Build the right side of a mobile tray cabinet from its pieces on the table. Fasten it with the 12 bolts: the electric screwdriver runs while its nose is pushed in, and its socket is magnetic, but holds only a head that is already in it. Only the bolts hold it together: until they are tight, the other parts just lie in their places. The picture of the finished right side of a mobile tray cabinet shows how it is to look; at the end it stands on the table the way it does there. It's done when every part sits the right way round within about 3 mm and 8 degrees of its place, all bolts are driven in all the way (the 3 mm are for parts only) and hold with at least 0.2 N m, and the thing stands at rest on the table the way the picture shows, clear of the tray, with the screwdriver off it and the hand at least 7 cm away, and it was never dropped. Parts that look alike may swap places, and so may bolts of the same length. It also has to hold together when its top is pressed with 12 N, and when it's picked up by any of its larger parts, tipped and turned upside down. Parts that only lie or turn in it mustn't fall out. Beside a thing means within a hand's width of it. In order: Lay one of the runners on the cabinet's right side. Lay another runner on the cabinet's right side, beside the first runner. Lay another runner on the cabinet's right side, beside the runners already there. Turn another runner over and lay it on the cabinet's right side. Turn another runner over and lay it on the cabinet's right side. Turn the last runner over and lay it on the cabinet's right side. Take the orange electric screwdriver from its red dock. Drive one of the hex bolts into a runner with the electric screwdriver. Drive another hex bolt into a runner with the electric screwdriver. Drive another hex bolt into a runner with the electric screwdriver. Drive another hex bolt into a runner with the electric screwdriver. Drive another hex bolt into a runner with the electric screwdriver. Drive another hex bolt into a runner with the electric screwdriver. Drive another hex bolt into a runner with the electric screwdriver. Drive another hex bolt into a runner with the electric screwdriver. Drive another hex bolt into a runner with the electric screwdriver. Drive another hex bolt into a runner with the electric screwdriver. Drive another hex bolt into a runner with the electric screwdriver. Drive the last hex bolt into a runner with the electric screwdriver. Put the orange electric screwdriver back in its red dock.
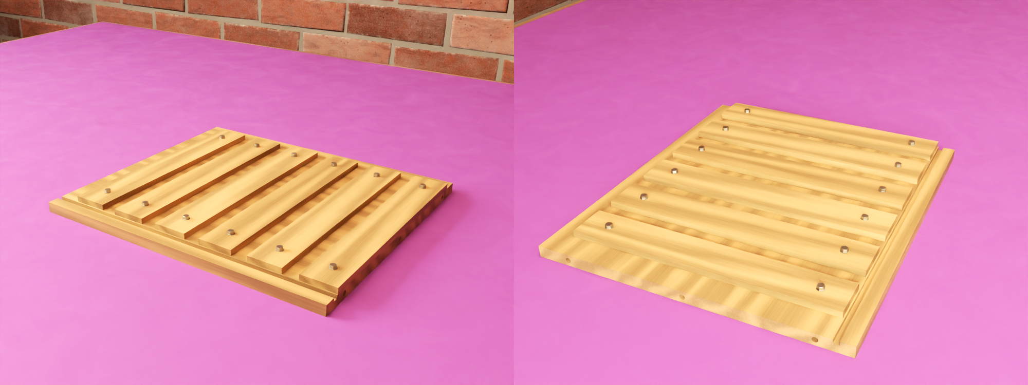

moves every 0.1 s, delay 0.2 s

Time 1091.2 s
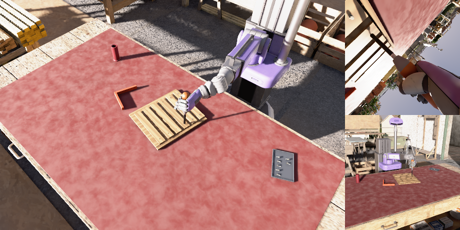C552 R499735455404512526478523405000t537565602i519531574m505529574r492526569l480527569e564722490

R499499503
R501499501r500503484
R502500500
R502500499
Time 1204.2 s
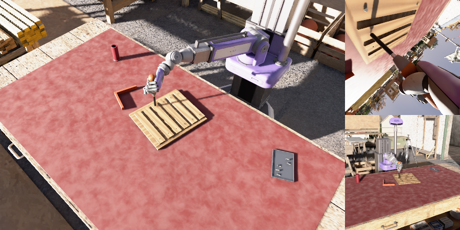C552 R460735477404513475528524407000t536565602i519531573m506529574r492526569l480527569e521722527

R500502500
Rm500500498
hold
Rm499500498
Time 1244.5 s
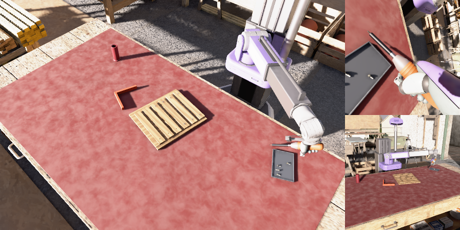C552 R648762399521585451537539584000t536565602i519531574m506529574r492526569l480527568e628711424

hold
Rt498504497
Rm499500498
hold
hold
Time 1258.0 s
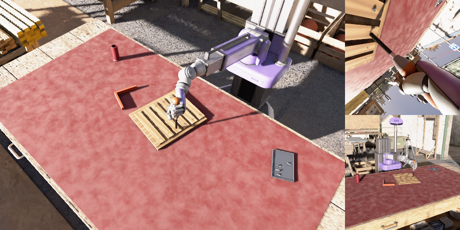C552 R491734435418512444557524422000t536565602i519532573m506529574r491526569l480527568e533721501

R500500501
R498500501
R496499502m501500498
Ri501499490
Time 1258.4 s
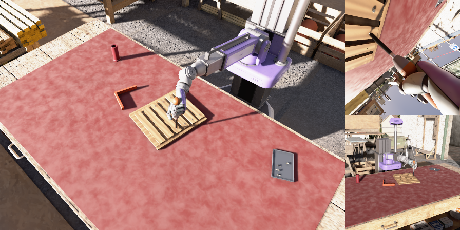C552 R491734435418512444557525422000t536565602i519532573m505528574r491526569l480527568e534721501

R499499502
R502499502
R503498502l503501485
hold
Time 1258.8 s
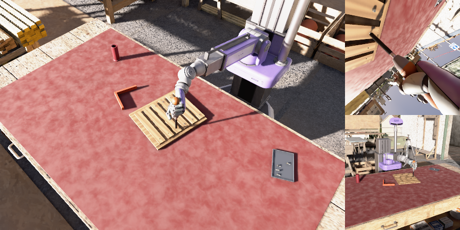C552 R490734435418513444557524422000t536565602i519532573m506529574r492526569l480527568e533721501

R501499501
R500499500
R499499498
Rm500501497l503500485
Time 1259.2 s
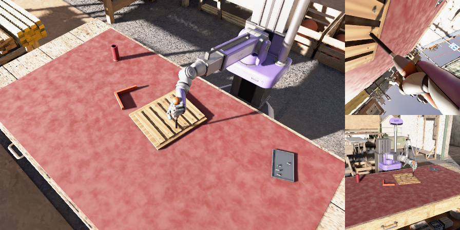C552 R491734435418512444557524422000t536565602i519532573m506529574r492526569l480527568e534721502

R499499500
R500499502
hold
R500499502i502499490l502500485
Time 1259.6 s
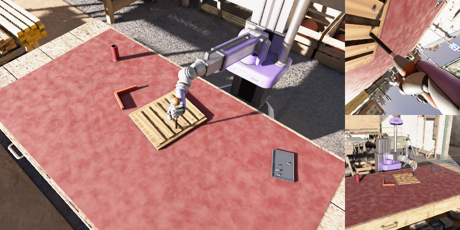C552 R491734435418513444557525422000t536565602i519532573m506529574r492526569l480527569e533721501

Rr500503484
Rm500500498
Ri501499490
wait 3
Rm500499498l503500485
hold
R500501501
R499502501
hold
R499502500
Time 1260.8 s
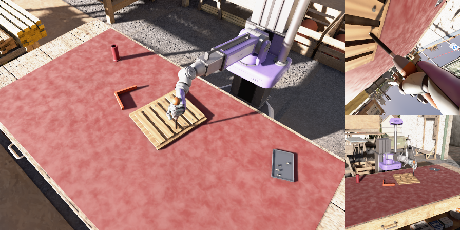C552 R491734435418513444557524422000t536565602i519531573m506529574r492526569l480527568e533721501

hold
hold
hold
hold
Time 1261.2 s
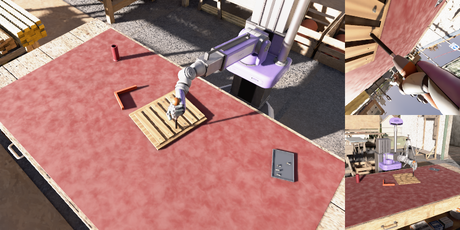C552 R490735435418513444557524422000t536565602i519531573m506529574r492526569l480527568e533721501

R500502501i500499490
Rm499500497
R500501501
hold
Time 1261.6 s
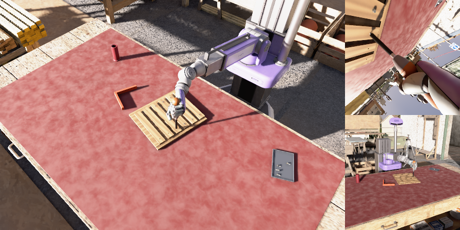C552 R490735435418513444557524422000t536565602i519531573m506529574r492526569l480527568e533721501

hold
Rt498503498i501499490
Rm501500498
hold
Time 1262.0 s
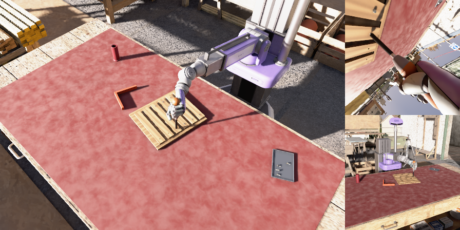C552 R490735435418513444557524422000t536565602i519532573m505529574r492526569l480527568e533721501

R499501501
hold
hold
hold
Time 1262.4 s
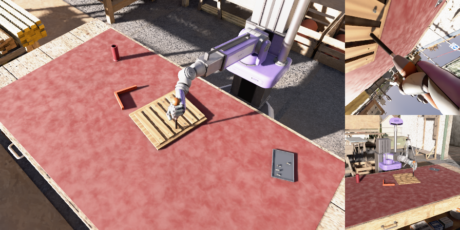C552 R490735435418513444557524422000t536565602i519532573m506529574r492526569l480527568e533721501

hold
R500501500t498504498
hold
R500502501
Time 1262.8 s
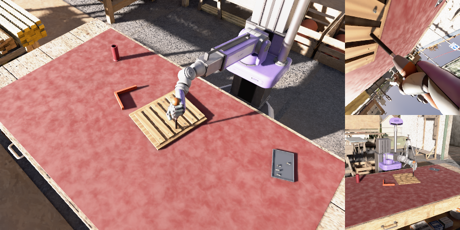C552 R490735435418513444557524422000t536565602i519532573m506529574r492526569l480527568e533721501

hold
R500502501i502499490
hold
hold
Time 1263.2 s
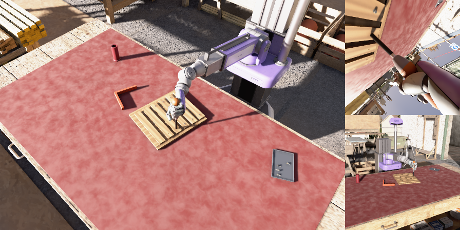C552 R490735435418513444557524422000t536565602i519532573m506529574r492526569l480527568e533722501

hold
hold
hold
R499502501i501499490m500501498
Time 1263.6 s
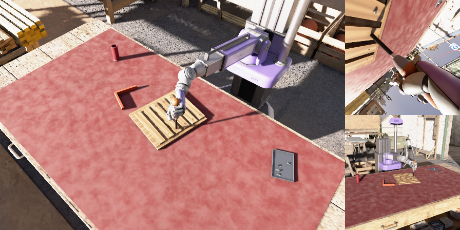C552 R490735435418513444557524422000t536565602i519531574m506529574r492526569l480527568e533722501

hold
hold
hold
R500501500m500500498
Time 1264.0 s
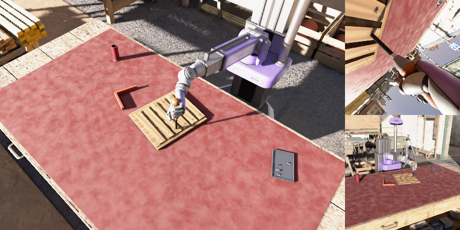C552 R490736435418513444557524422000t536565602i519531573m506529574r492526569l480527568e533722501

hold
hold
hold
R500502501
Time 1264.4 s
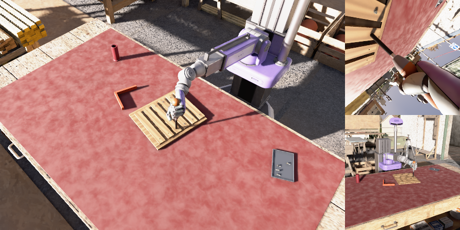C552 R490736435418513444557524422000t536565602i519531573m506529574r492526569l480527568e533722501

Rm500499498
hold
hold
Ri500499490
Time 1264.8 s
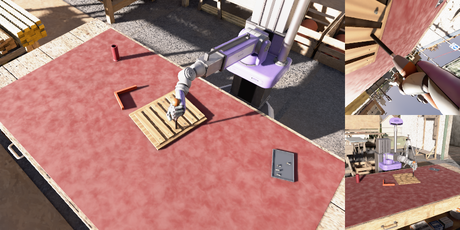C552 R490736435418513444557524422000t536565602i519531574m506529574r492526569l480527568e533722501

hold
hold
hold
Rm500500497
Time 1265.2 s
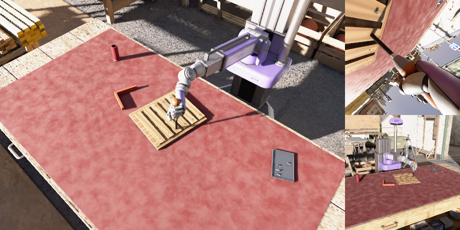C552 R490736435418513444557524422000t536565602i519532573m505529574r492526569l480527568e533722501

hold
hold
Ri501499491
hold
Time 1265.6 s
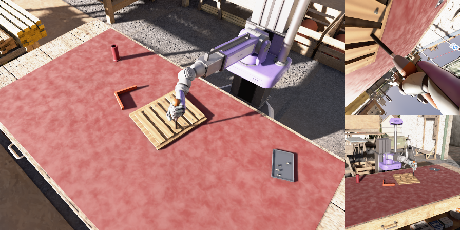C552 R490736435418513444557524422000t536565602i519531573m505529574r492526569l480527568e533722501

hold
hold
hold
hold
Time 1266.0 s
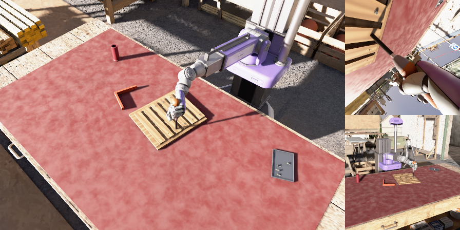C552 R490736435418513444557524422000t536565602i519531574m505529574r492526569l480527568e533722501

hold
Ri502499490
hold
hold
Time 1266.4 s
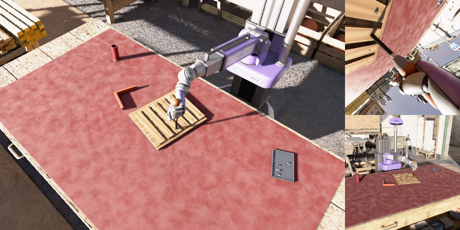C552 R490736435418513444557524422000t536565602i519531574m505529574r492526569l480527568e533722501

hold
hold
hold
Ri501499490
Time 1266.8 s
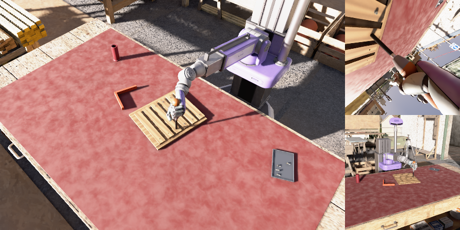C552 R490736435418513444557524422000t536565602i519531574m506529574r492526569l480527568e533722501

hold
Rm501500497r500502483
hold
hold
hold
hold
hold
Rm500500497
hold
Rt498505498
Ri500500490m499500498
hold
hold
hold
Rt498505497
hold
Rm501500497
Ri501499490
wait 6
Ri502500490
Rt498505496
hold
Rr501503484
hold
Rt498504498
hold
R499500499501500500500i501500490m499500498
R499500497504500498500t498503498
R495503491509499494500
R491507486513499491500r500502483
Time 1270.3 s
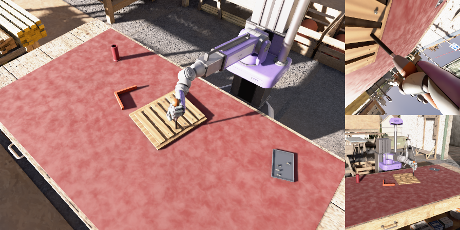C552 R490736435418515444557525422000t536566601i519531574m505529574r492526569l480527568e533722501

R488510483515500489500
R488511483516500489500t498503499m501499497
R488512484516500489500
R490511486515500490500
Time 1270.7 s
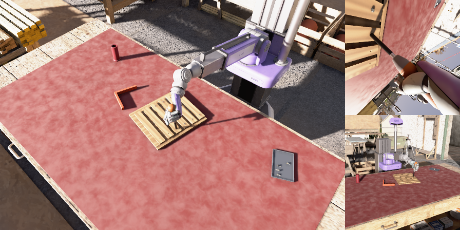C552 R487739429421533448561531427000t536566601i519531574m505529574r492526569l480527568e527716493

R493508490511500492500i500499490
R496503493508500494500
R498497496505500496500r500503484
R501491497503500498500m500500497
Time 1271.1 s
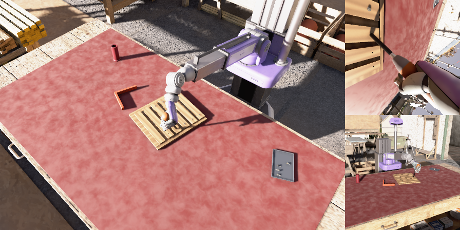C552 R483744424426551456565536433000t536565602i519532574m506528574r492526569l480527568e519711481

R506488498502500499500
R512488495502500499500
R523490489504501499500
R534491483506501498500i501499490
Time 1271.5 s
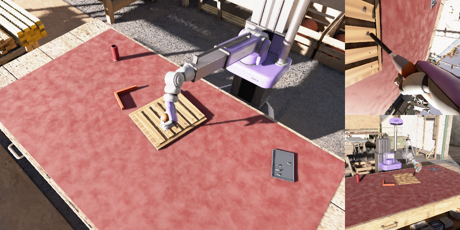C552 R484742422427554458566537434000t536565602i519532574m506529574r492526569l480527568e517707478

R544494481507501499500r499503484
R550497481507502499500
R552499481507502500500
R552499481507503500500
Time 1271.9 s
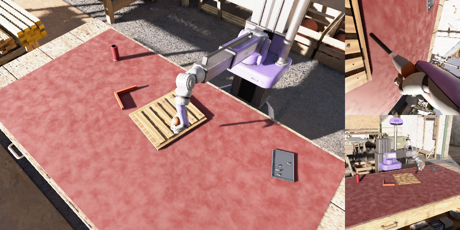C552 R498740416427558463565541437000t536565602i519532574m506529574r492526569l480527568e528703470

R553500480506503500500
R554500479505503501500t498504498l503501486
R554500480505503502500
R553499482505503502500m500501497
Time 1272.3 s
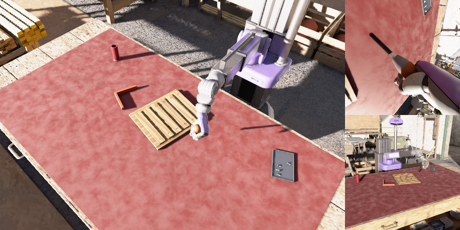C552 R521741407425560472562548438000t536565602i519532574m506529574r491526569l480527569e552701458

R554498484504503502500
R555497485502503503500r500503484
R555498485502503503500
R554498485501504504500
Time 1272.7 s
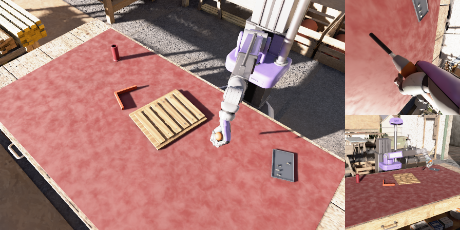C552 R540741401422558478557553438000t536565602i519532574m506529574r491526569l480528569e567701451

R553498485500504504500l502500485
R553497485499503504500m500500498
R554496486499503505500
R555495488498503505500
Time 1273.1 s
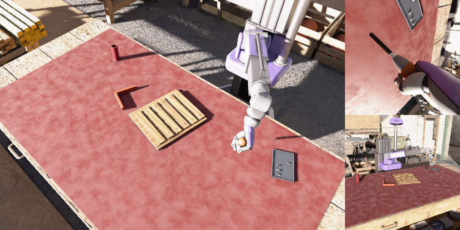C552 R561741395417553482551557435000t536565602i519532574m506529574r492526569l480527569e589701444

R555495490497503505500
R556496491496503504500
R557496490495503505500m500499497
R556495490495503505500i501499489
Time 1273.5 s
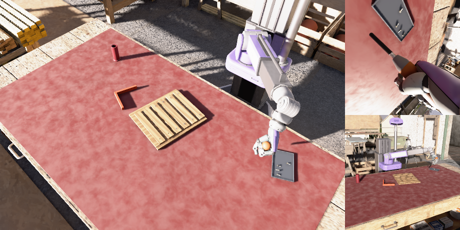C552 R583739390413546484543558431000t536565602i519532574m506529574r492526569l480527569e611703440

R556496491494502505500
R554498493493502504500
R550500494493502504500
R543502494494501503500l503500485
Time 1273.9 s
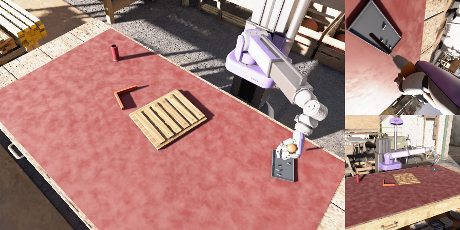C552 R605738386409539484537556425000t536565602i519531574m506529574r492526569l480527568e633705437

R531505496495500502500r500503483
R519505499497500501500m500500498
R508502501
R503500501
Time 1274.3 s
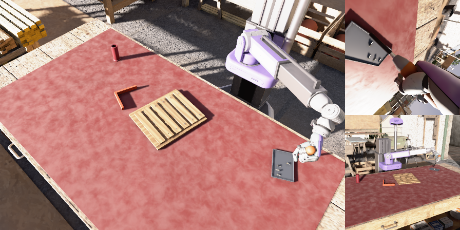C552 R620740384407533483533551420000t536565602i519531574m506529574r492526569l480527568e650709437

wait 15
Rl502500484
hold
hold
hold
R499498502499500500500t498505498l503500484
R499497503498501501500
R499495505497501502500
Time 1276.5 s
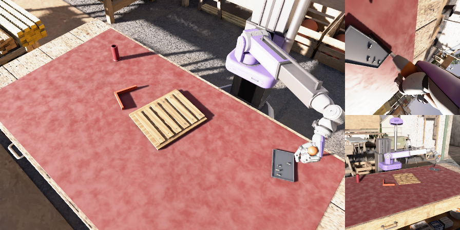C552 R622740384407533483533551420000t536565602i519531574m506529574r492526569l480527568e652711437

R500493506494500504500
R499491509491500507500
R499490511489501509500
R498490512488501511500
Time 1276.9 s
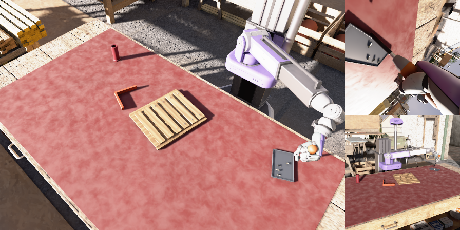C552 R621739385406528482530548418000t536565602i519531574m506529574r492526569l480527568e653712440

R499491513488501512500
R499493513488501511500
R500494511490501509500
R499496508493500506500
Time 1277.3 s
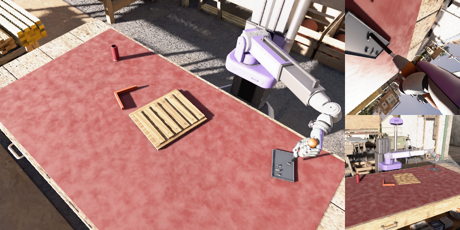C552 R621735390403509480522537410000t536565602i519531574m506529574r492526569l480527568e656720449

R499499505496500503500t498505497
R498501502
R499501501
hold
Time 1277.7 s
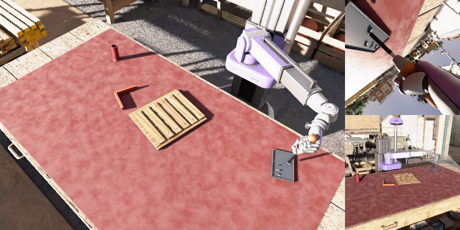C552 R620734392402500479520530407000t536565602i519531574m506529574r492526569l480527568e657724452

R500499501
hold
Rt497504496
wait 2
Rt498504498
hold
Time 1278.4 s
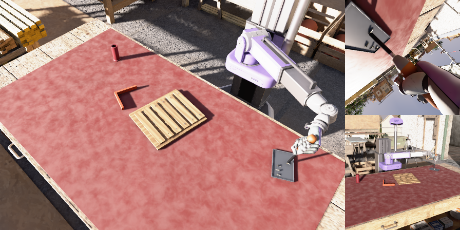C552 R620734392402500480519530407000t536566601i519531573m506529574r492526569l480527568e657725452

hold
R498499500t498503499i502499490
R497501500
R497502500
R499501500
R499500500
R499500500
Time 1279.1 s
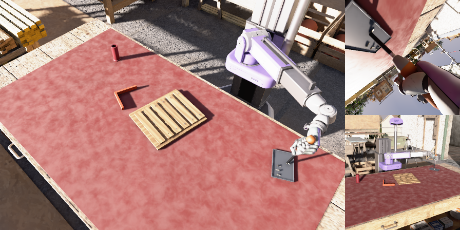C552 R620735392402500480519530407000t536565601i519531574m506529574r492526569l480527568e656726451

Ri501499489
R499499500
hold
hold
